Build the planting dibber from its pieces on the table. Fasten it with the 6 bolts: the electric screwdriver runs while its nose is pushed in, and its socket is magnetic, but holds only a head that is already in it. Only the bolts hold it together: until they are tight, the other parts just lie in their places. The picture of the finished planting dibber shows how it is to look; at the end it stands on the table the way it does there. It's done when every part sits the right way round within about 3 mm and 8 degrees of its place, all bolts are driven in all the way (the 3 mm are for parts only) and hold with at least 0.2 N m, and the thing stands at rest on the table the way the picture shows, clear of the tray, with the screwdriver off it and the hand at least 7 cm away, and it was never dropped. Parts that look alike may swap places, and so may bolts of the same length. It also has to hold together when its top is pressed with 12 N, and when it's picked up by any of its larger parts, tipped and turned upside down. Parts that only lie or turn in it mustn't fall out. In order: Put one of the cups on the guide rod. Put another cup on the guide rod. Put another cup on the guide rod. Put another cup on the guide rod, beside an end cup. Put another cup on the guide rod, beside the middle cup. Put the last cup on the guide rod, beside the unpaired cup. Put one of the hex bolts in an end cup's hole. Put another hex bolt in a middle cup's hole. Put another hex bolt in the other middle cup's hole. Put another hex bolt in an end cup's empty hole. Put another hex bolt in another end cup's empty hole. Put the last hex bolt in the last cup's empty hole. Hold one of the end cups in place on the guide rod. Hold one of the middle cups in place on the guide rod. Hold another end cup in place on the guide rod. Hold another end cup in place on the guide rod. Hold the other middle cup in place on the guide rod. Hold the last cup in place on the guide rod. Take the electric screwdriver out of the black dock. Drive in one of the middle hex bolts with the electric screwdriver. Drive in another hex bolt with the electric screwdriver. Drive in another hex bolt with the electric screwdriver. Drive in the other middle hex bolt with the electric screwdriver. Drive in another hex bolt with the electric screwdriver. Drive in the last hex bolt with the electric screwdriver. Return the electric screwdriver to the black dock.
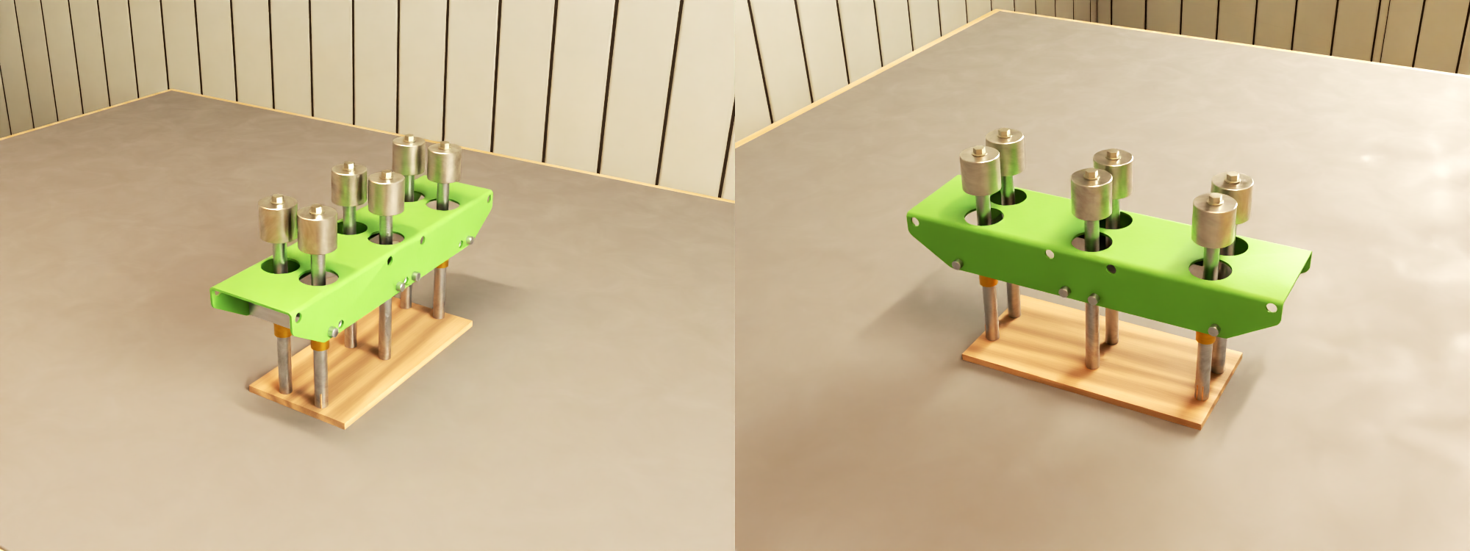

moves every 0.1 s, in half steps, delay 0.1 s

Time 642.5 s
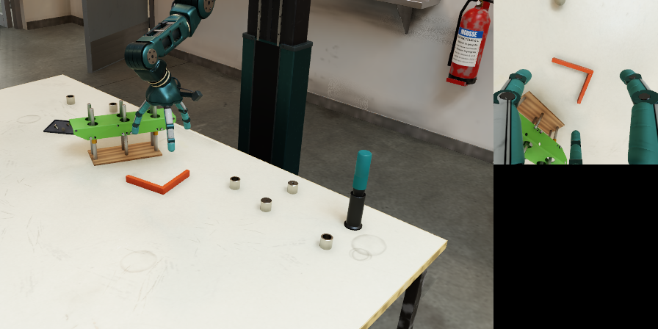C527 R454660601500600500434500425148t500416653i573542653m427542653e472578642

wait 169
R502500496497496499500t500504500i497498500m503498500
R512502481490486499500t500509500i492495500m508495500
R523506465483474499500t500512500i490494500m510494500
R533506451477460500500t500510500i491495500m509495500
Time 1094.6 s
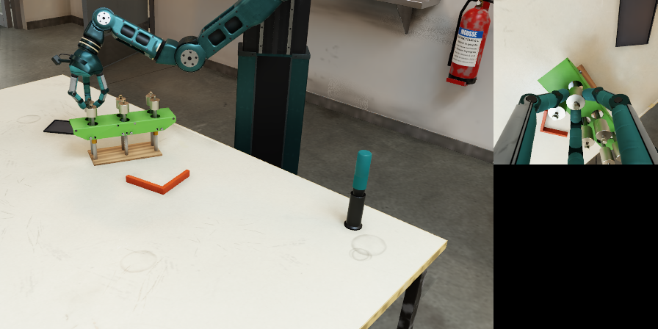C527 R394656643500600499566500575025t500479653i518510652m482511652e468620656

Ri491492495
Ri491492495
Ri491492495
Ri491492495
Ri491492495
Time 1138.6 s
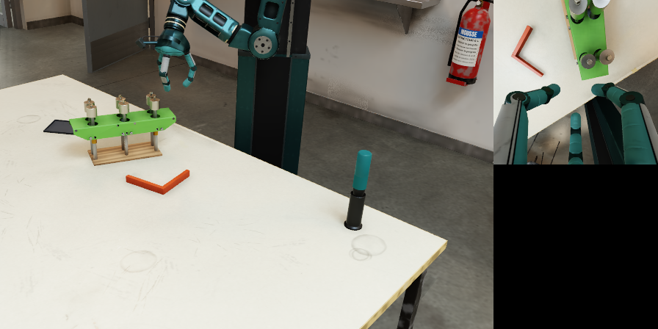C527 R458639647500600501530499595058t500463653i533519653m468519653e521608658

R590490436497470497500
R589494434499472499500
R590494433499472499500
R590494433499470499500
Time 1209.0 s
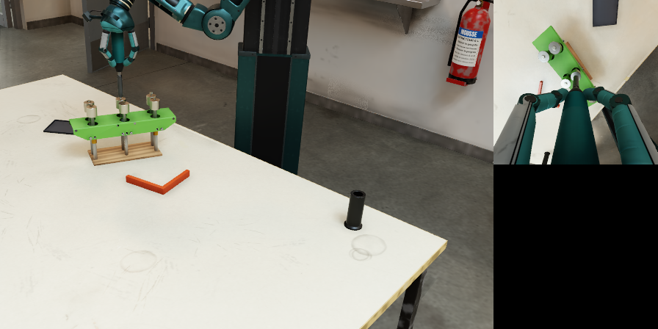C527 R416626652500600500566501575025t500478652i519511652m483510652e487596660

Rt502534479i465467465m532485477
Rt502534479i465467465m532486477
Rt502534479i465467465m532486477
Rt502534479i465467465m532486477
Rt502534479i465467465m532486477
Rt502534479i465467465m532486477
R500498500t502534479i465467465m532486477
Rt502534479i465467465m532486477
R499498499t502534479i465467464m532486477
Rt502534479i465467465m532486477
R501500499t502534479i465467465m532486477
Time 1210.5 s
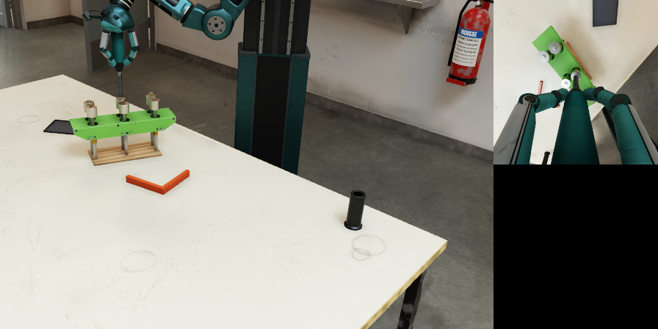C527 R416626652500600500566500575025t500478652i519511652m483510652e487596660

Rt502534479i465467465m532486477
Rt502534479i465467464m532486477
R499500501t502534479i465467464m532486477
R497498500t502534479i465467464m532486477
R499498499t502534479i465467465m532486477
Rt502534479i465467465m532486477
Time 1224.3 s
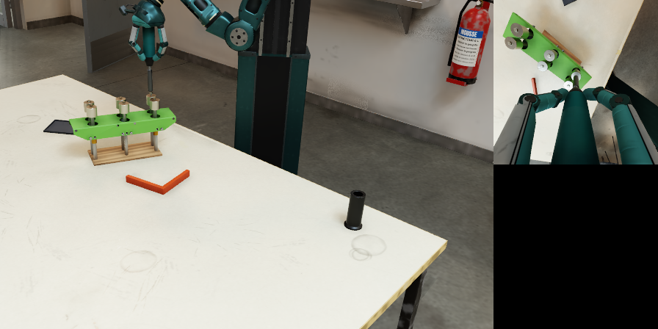C527 R437624662500600499584501555025t500478652i519511652m483510652e505604662

R501502501t502534479i465467464m532487477
Rt502534479i465467464m532487477
R501500499t502534479i465467464m532487477
Rt502534479i465467464m532487477
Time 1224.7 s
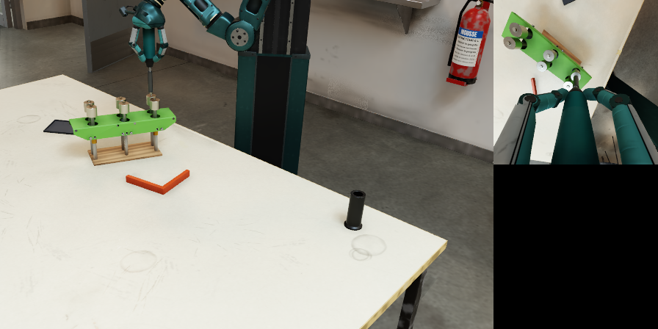C527 R437625662500600499584501555025t500478652i519511652m483510652e505604662

R503500497t502534479i465467464m532487477
Rt502534479i465467464m532487477
R501502499t502534478i465467464m532487477
R501502499t502534478i465467464m532487477
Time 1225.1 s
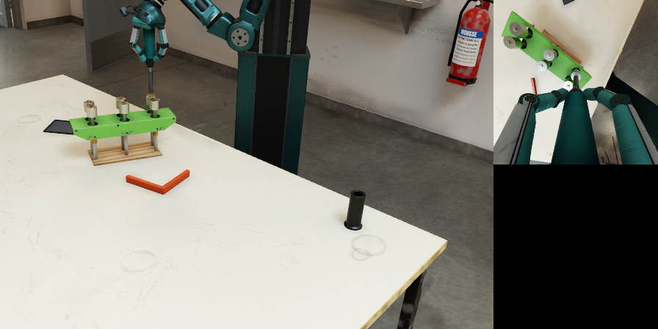C527 R437625662500600500584501555025t500478652i519511652m483510652e506604662

R501504499t502534478i465467464m532487477
R500506500t502534479i465467464m532487477
R500506500t502534479i465467464m532487477
R500506500t502534479i465467464m532487477
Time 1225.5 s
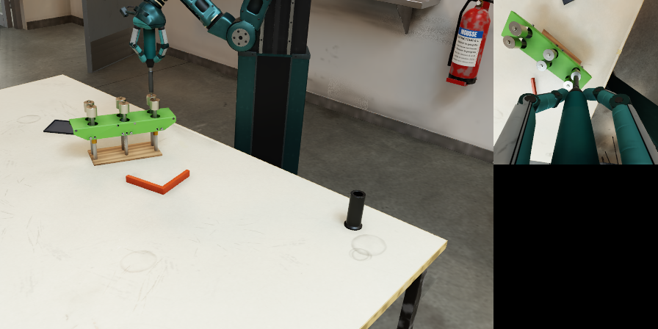C527 R437625662499600500584501555025t500478652i519511652m483510652e506604662

R500508500t502534479i465467465m532487477
Rt502534478i465467464m532487477
Rt502534478i465467464m532487477
Rt502534478i465467464m532487477
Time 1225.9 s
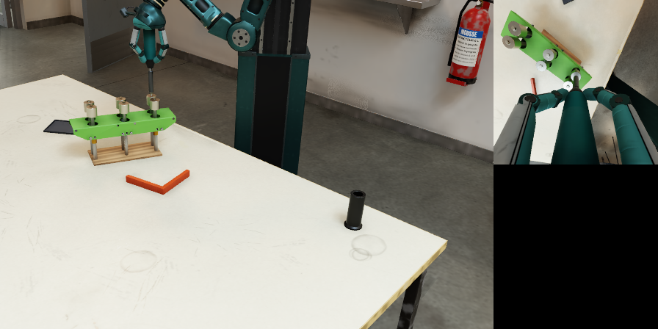C527 R437625662500600500584501555025t500478652i519511652m483510652e506604662

Rt502533480i464467463m532487477
R500504500t502534479i465467464m532487477
R500502500t502534478i465467464m532487477
R500502500t502534478i465467464m532487477
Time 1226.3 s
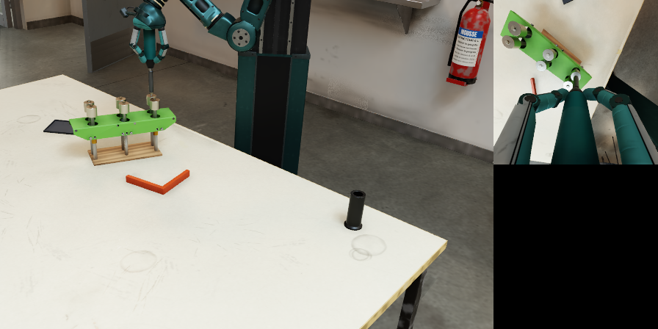C527 R437625662500600500584500555025t500478652i519511652m483510652e506604662

Rt502534479i465467464m532487477
Rt502534479i465467464m532487477
Rt502534479i465467464m532487477
Rt502534479i465467464m532487477
R500500500t502534479i465467464m532487477
R499498501t502534479i465467464m532487477
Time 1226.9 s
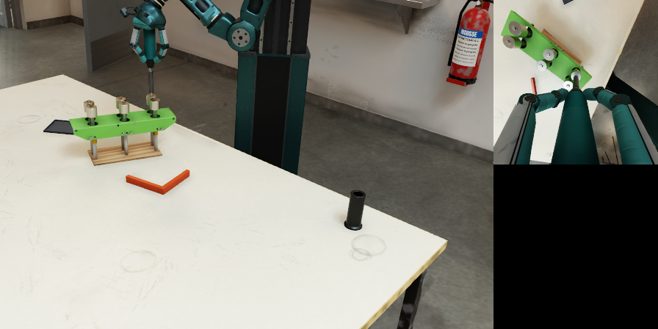C527 R437625662500600499584501555025t500478652i519511652m483510652e506605662

R499498501t502534479i465467464m532487477
R499498501t502534479i465467464m532487477
R500496500t502534479i465467464m532487477
R500494500t502534479i465467464m532487477
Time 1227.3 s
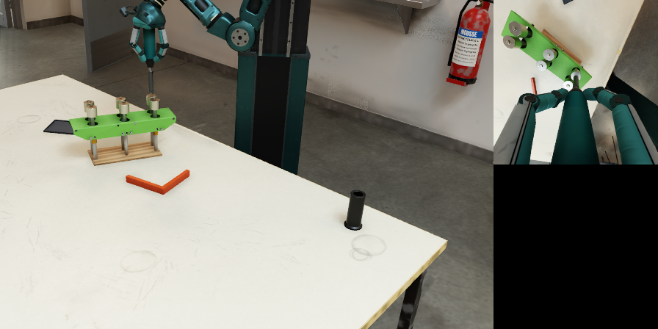C527 R437625662500600499584500555025t500478652i519511652m483510652e506604662

R500492500t502534479i465467464m532487477
R500492500t502534479i465467464m532487477
Rt502534479i465467464m532487477
Rt502534479i465467464m532487477
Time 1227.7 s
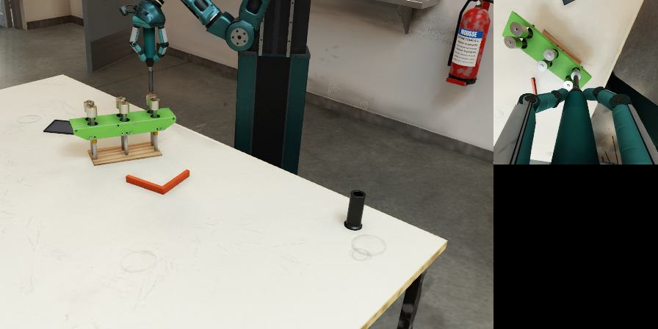C527 R437624662500600499584501555025t500478652i519511652m483510652e505604662

Rt502534479i465467464m532487477
Rt502534479i465467464m532487477
Rt502534479i465467464m532487477
Rt502534479i465467464m532487477
Rt502534479i465467464m532487477
Rt502534479i465467464m532487477
Rt502534479i465467464m532487477
Rt502534479i465467464m532487477
Rt502534479i465467464m532487477
Rt502534479i465467464m532487477
Rt502534479i465467464m532487477
Rt502534479i465467464m532487477
Rt502534479i465467464m532487477
Rt502534479i465467464m532487477
Rt502534479i465467464m532487477
R501498499t502534479i465467464m532487477
R503500497t502534479i465467464m532487477
R501502499t502534479i465467464m532487477
R500502500t502534479i465467464m532487477
R500502500t502534479i465467464m532487477
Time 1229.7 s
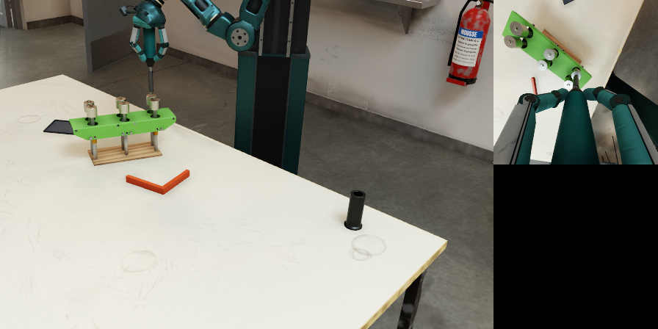C527 R437624662500600499584501555025t500478652i519511652m483510652e506604662

Rt502534479i465467464m532487477
Rt502534479i465467464m532487477
Rt502534479i465467464m532487477
R503500500t502534479i465467464m532487477
Rt502534479i465467464m532487477
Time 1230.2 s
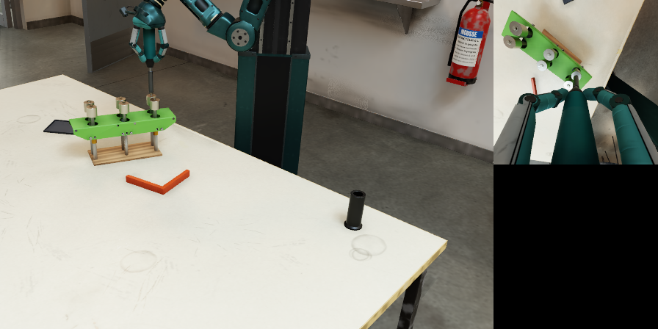C527 R437625662500600500584500555025t500478652i519511652m483510652e506604662

Rt502534479i465467464m532487477
R500502500t502534479i465467464m532487477
R500504500t502534479i465467464m532487477
R500506500t502534479i465467464m532487477
Rt502534479i465467464m532487477
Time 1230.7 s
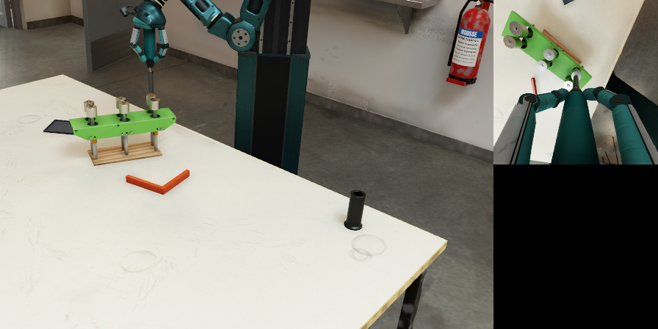C527 R437625662499600499584501555025t500478652i519511652m483510652e506604662

R500506500t502534479i465467464m532487477
R500508500t502534479i465467464m532487477
Rt502534479i465467464m532487477
Rt502534478i465467464m532487477
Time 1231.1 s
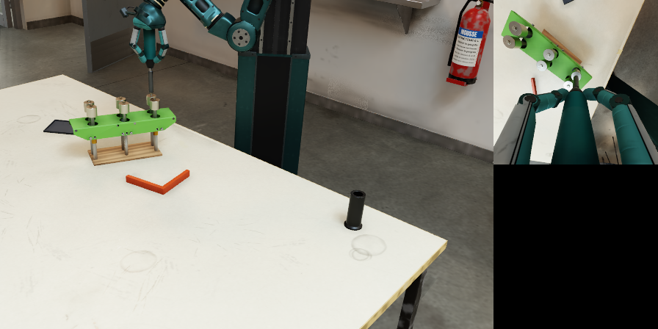C527 R437625662499600500584501555025t500478652i519511652m483510652e506605661

Rt502534478i465467464m532487477
R501504499t502534478i465467464m532487477
R499502499t502533480i465467464m532487477
Rt502533479i465467464m532487477
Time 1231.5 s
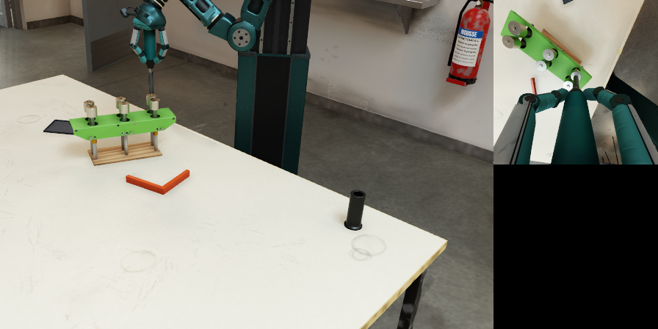C527 R438626662500600500584501555025t500478652i519511652m483510652e506605661

Rt502534478i465467464m532487477
Rt502535478i465467464m532487477
Rt502534479i465467464m532487477
Rt502534479i465467464m532487477
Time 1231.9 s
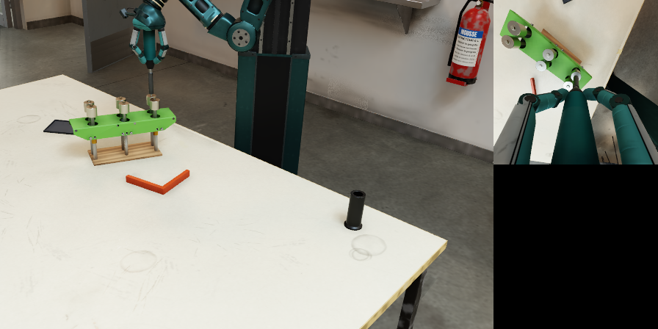C527 R437626662500600500584500555025t500478652i519511652m483510652e506605661

Rt502534479i465467464m532487477
R501502499t502534478i465467464m532487477
R503506500t502534478i465467464m532487477
R503508500t502534478i465467464m532487477
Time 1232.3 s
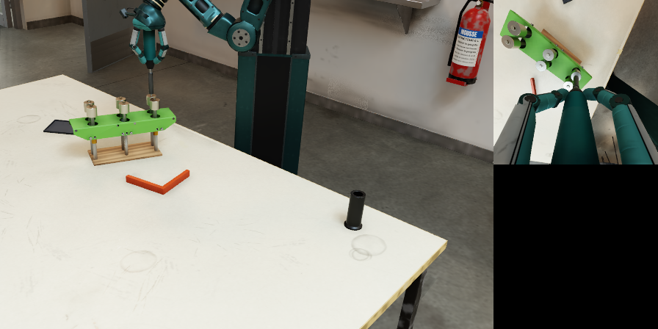C527 R437626662500600500584500555025t500478652i519511652m483510652e506605661

R500508500t502534479i465467464m532487477
R500508500t502534479i465467464m532487477
Rt502534479i465467464m532487477
Rt502534478i465467464m532487477
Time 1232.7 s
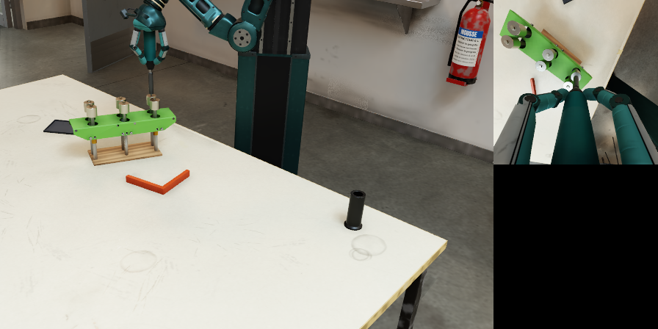C527 R437626662499600500584501555025t500478652i519511652m483510652e507605661

Rt502534478i465467464m532487477
Rt502534479i465467464m532487477
R500506500t502534479i465467464m532487477
R500508500t502534479i465467464m532488477
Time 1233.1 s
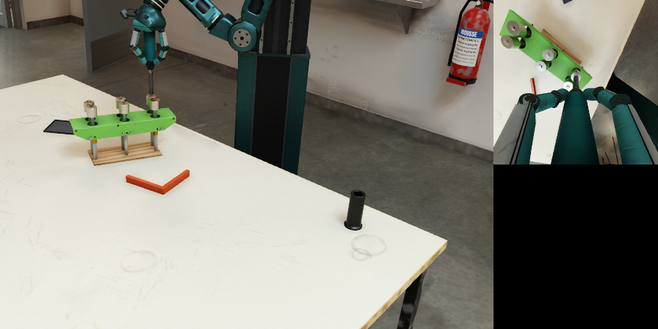C527 R437627662499600500584501555025t500478652i519511652m483510652e507605661

Rt502534479i465467464m532488477
Rt502534478i465467464m532488477
R501506499t502534478i465467464m532488477
R501508499t502534479i465467464m532488477
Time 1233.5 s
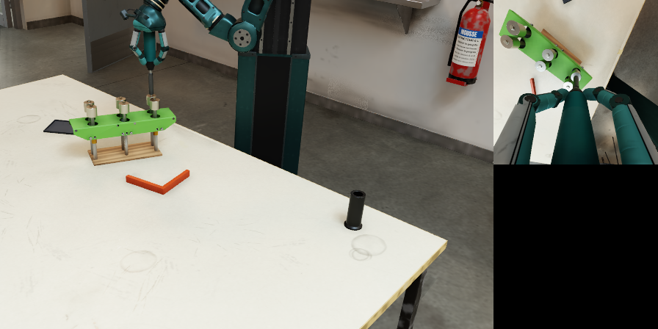C527 R437627662499600500583501555025t500478652i519511652m483510652e507605661

Rt502534479i465467464m532488477
Rt502534479i465467464m532488477
Rt502534478i465467464m532488477
Rt502534478i465467464m532488477
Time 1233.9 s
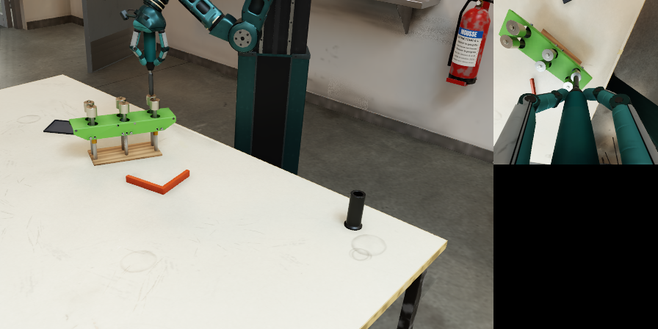C527 R437627662499600500584501555025t500478652i519511652m483510652e507605661

R500508500t502534479i465467464m532488477
Rt502534479i465467464m533488477
Rt502534479i465467464m533488477
Rt502534479i465467464m533488477
